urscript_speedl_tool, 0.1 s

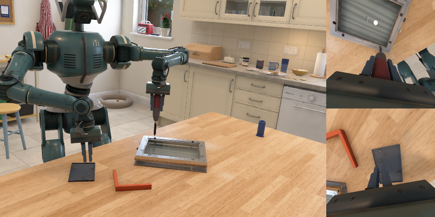R -253 544 1120, 9 99 -6, -97 8 -21, 10. L -1 415 1441, -1 100 0, -100 -1 -1, 35. Base. Camera 614, 2 28 96, 100 -7 0

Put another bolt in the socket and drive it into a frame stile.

speedl(in_tool([0.029, 0.018, 0.012, -0.15, -0.10, 0.63]), a=5) # right
rq_move(232) # right
speedl(in_tool([0.000, 0.000, 0.000, 0.00, 0.00, 0.00]), a=5) # left
rq_move(253) # left
set_base([0.000, 0.000, 0.00])
